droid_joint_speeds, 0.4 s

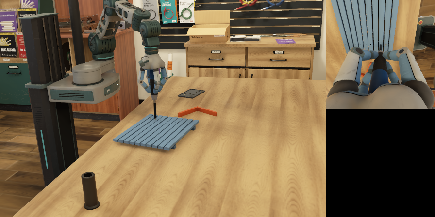R joints -85 121 36 80 1 64 -165, 441 -109 929, 0 -1 -100, -61 80 -1, 24, tips 0 -22 155, 21 0 155, 0 22 155, -22 0 155. Torso joints 576. Base. Camera 994 -1666 1400, -30 90 -32, 95 30 -5

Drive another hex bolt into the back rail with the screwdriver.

[0.00, 0.01, 0.00, 0.01, 0.00, -0.01, 0.00, 0.94, 0.000, 0.000, 0.000, 0.000, 0.003, 0.000, 0.000, 0.000, 0.000, 0.000, 0.000, 0.000, 0.000, 0.000, 0.000, 0.000]
